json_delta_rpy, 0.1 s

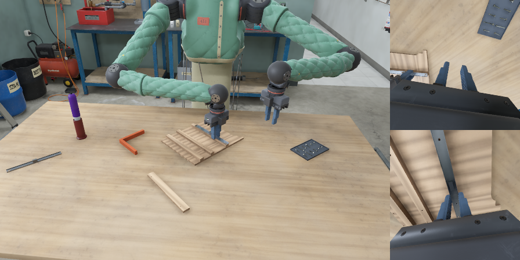R 665 63 33, -1 -1 -100, -73 68 0, 18. L 707 292 155, -1 -1 -100, 76 65 -1, 28. Base. Camera 1798 81 760, -85 -9 -53, -10 99 0

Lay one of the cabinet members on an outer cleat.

{"right": {"grip": 0.30}, "left": {"position": {"x": 11.0, "y": -11.1, "z": 5.5}, "rotation": {"roll": -1.0, "pitch": 1.3, "yaw": 0.0}, "grip": 0.28}}
